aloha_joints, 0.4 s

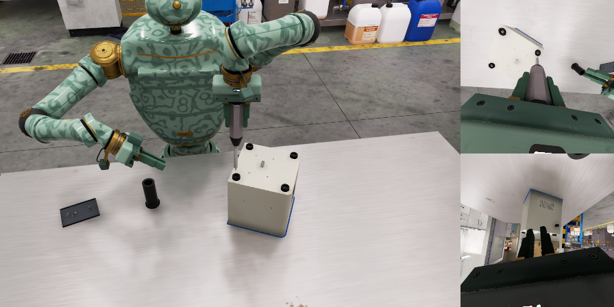R joints 76 45 -57 112 -97 68 -68, 504 -52 979, 8 82 -56, -95 -11 -29, 14. L joints 144 27 -109 79 -97 122 2, 532 161 1136, -1 0 -100, -9 -100 0, 33. Torso joints 226. Base. Camera 1255 89 1667, -75 6 -66, 8 100 0
[2.512, 0.467, -1.897, 1.382, -1.692, 2.126, 0.034, 0.30, 1.329, 0.781, -0.992, 1.948, -1.699, 1.195, -1.192, 0.13, 0.226, 0.000, 0.000, 0.000]

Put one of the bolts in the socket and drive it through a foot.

[2.514, 0.466, -1.898, 1.379, -1.692, 2.128, 0.031, 0.21, 1.438, 0.949, -1.120, 1.947, -1.767, 1.430, -1.542, 0.13, 0.226, 0.000, 0.000, 0.000]
